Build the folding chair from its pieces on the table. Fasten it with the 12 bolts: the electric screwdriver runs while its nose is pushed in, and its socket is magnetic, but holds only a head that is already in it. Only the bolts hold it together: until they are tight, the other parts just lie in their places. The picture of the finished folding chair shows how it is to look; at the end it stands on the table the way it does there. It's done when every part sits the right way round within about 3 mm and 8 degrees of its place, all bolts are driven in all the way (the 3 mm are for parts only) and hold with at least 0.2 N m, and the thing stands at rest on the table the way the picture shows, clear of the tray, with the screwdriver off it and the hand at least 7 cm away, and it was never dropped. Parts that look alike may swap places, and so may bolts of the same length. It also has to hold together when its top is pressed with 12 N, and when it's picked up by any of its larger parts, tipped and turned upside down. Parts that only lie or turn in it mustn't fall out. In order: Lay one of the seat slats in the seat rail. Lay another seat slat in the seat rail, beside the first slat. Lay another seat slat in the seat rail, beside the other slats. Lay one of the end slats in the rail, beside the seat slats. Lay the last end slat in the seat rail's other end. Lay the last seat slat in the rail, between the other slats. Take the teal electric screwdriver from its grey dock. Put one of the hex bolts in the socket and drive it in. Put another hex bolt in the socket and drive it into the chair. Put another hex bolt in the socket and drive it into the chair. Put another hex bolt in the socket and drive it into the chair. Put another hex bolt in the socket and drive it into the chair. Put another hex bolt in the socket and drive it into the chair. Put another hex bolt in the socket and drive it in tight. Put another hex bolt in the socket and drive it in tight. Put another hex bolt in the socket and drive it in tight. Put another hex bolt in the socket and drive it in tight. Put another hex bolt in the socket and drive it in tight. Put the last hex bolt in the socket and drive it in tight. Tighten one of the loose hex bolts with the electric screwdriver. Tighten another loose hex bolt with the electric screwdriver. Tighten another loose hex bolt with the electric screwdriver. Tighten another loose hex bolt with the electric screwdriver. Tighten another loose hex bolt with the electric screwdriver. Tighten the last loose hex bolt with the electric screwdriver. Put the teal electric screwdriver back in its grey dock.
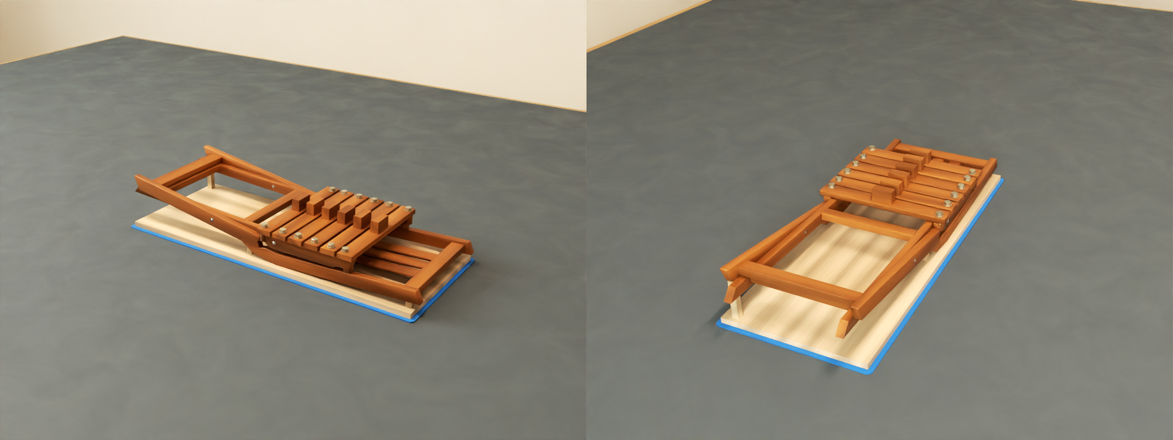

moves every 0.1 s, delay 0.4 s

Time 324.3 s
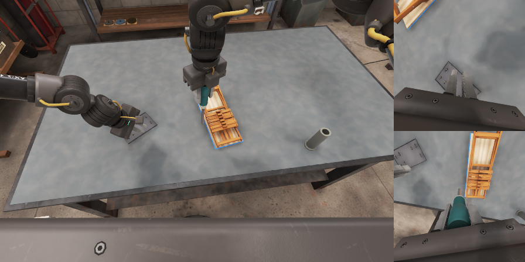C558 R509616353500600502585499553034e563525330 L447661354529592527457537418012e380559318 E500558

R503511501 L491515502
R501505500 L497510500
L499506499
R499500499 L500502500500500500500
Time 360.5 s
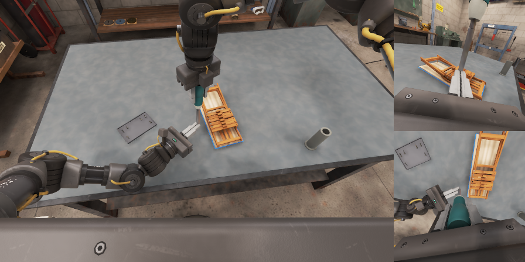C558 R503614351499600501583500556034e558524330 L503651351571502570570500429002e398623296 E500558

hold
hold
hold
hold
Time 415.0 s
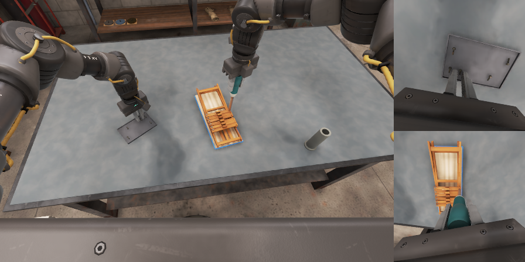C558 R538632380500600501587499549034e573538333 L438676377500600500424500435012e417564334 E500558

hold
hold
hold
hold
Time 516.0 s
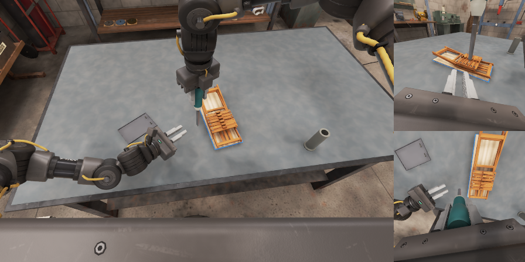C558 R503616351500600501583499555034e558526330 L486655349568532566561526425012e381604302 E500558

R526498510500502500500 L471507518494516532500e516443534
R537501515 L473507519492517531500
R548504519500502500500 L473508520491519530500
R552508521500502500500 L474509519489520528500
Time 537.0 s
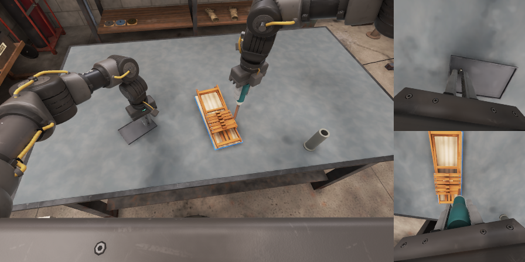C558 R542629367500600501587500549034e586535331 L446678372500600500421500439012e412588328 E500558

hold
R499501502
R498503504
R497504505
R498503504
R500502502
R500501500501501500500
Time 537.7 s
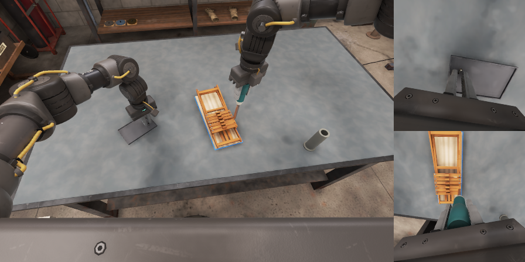C558 R542629368499600501587500549034e586535331 L446678372500600500421500439012e412588328 E500558

R500501500
R499501501
hold
R500500499
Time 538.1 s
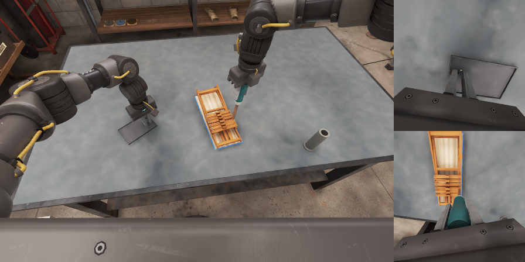C558 R542631369500600501587500549034e584536331 L446678372500600500421500439012e412588328 E500558

hold
R502500500
R501500501
R500500501
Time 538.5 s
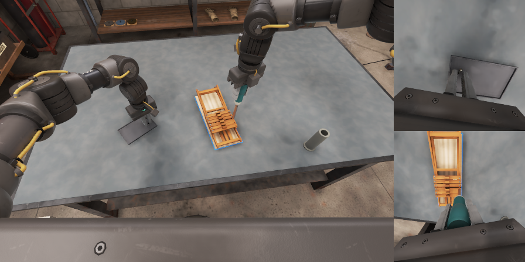C558 R541632369500600502587500549034e584537331 L446678372500600500421500439012e412588328 E500558

R498501500
R499501499
hold
R501501500
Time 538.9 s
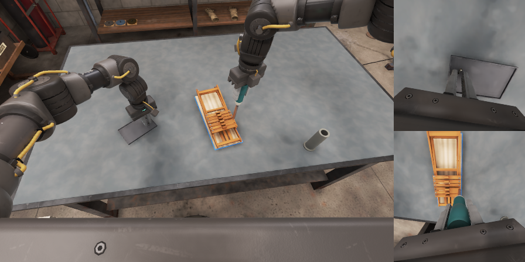C558 R542632369500600502587500549034e584537331 L446678372500600500421500439012e412588328 E500558

hold
R500501500
hold
R500502499
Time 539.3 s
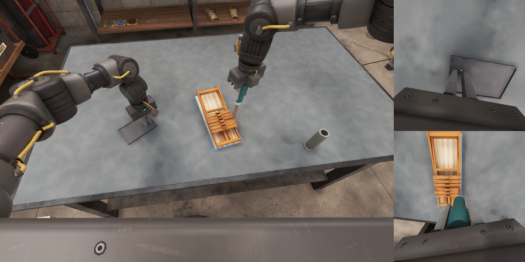C558 R542632369500600502587499549034e584537331 L446678372500600500421500439012e412588328 E500558

R500503500
R500503501
hold
hold
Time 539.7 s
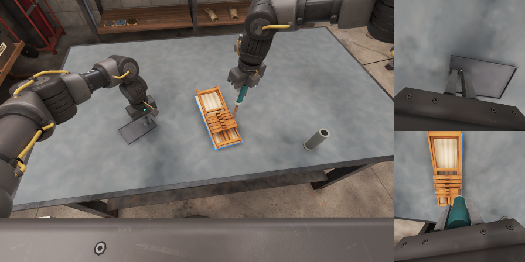C558 R542632369500600502587499549034e585537331 L446678372500600500421500439012e412588328 E500558

hold
hold
hold
hold
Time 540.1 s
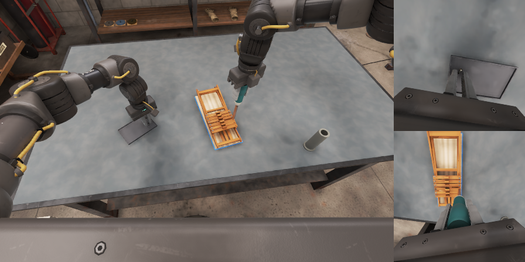C558 R542632369500600502587499549034e584537332 L446678372500600500421500439012e412588328 E500558

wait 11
R500500501
R500498501
R500496501
R501495500
R502494496
R503494493
R502495494
R500496498
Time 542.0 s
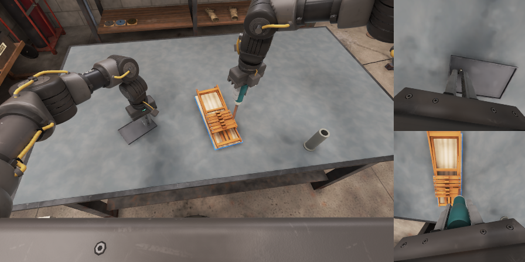C558 R542631369500600502587500549034e584536331 L446678372500600500421500439012e412588327 E500558

R499497500
hold
R500499500
hold
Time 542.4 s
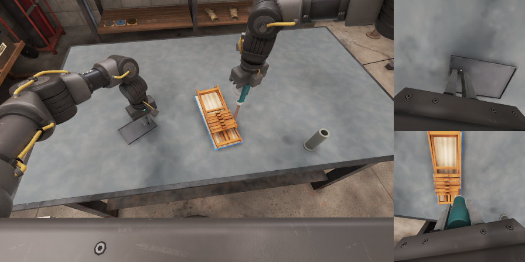C558 R542630367500600502587500549034e586535331 L446678372500600500421500439012e412588328 E500558

hold
hold
hold
hold
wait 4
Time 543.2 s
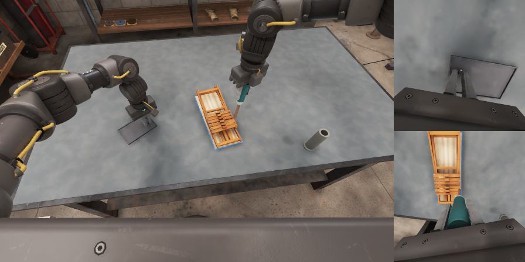C558 R542629367500600502587500549034e586535331 L446678372500600500421500439012e412588328 E500558

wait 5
R499501502
R498503504
R497504504
R498503502
hold
R500501500
R500501501
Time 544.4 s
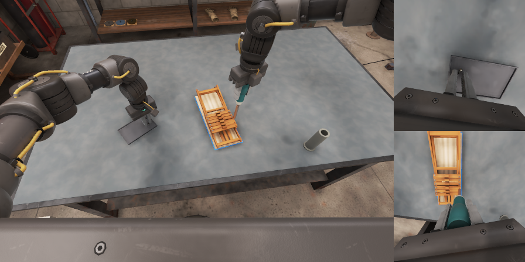C558 R542630368500600502587500549034e585536331 L446678372500600500421500439012e412588328 E500558

hold
R500501500
hold
R500501500
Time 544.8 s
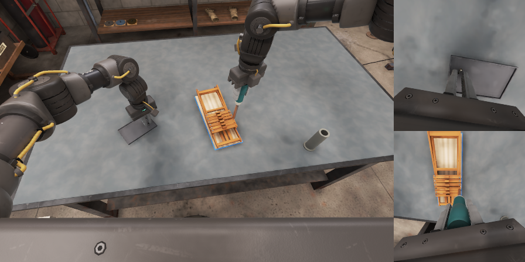C558 R542631369500600502587500549034e585537331 L446678372500600500421500439012e412588328 E500558

R500501500
hold
R500500500
R500500501
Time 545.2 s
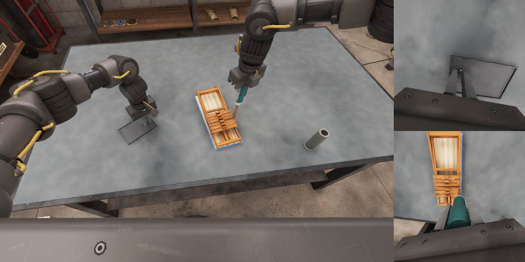C558 R542632369500600502587500549034e585537331 L446678372500600500421500439012e412588328 E500558

R499501501
hold
hold
hold
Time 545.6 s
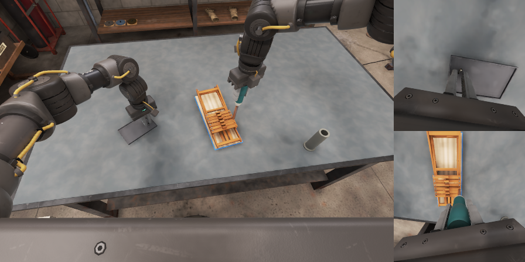C558 R542632369499600502587500549034e585537331 L446678372500600500421500439012e412588328 E500558

hold
hold
hold
hold
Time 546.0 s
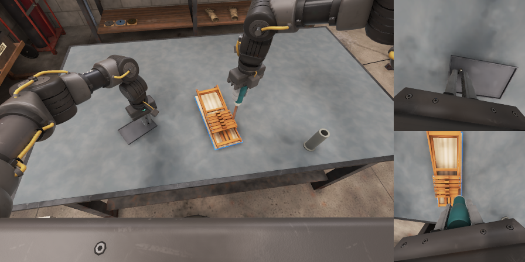C558 R541633369500600502587500549034e584538332 L446678372500600500421500439012e412588328 E500558

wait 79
R500500500
hold
R499501501
R499501501
R499501500
R500500499
hold
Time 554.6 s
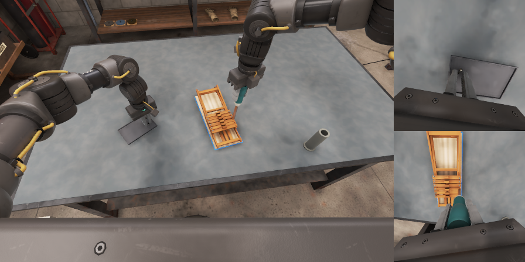C558 R541633369500600502587500549034e584538332 L446678372500600500421500439012e412588328 E500558

R501499501
R500500501
R499500501
R498500499
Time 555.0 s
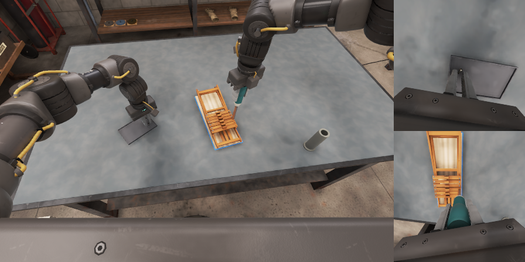C558 R541633369500600502587499549034e584538332 L446678372500600500421500439012e412588328 E500558

R500500498
R501500499
hold
R500500501499500500500
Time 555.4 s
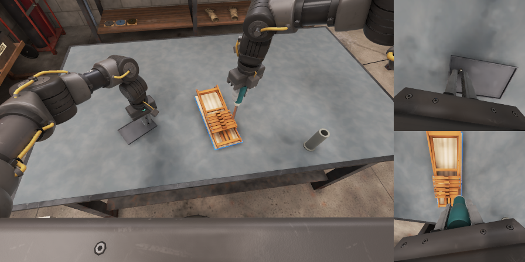C558 R541633369500600502587499549034e584538332 L446678372500600500421500439012e412588328 E500558

R499499500
hold
R500499499
hold
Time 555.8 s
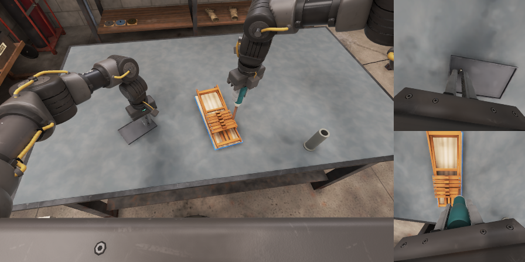C558 R541633369499600502587500549034e584538332 L446678372500600500421500439012e412588328 E500558

hold
hold
hold
hold
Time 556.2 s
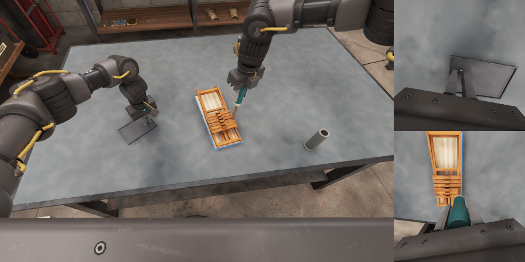C558 R541633369500600501587500549034e584538332 L446678372500600500421500439012e412588328 E500558

hold
hold
hold
hold
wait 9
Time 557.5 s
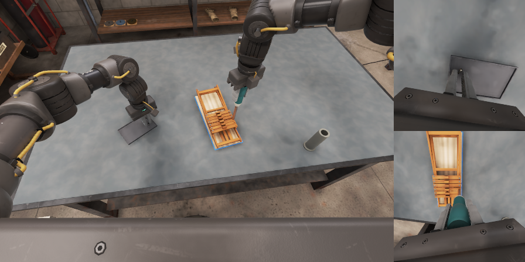C558 R541633369500600501587500549034e584538332 L446678372500600500421500439012e412588328 E500558

R500500500
hold
R500500499
hold
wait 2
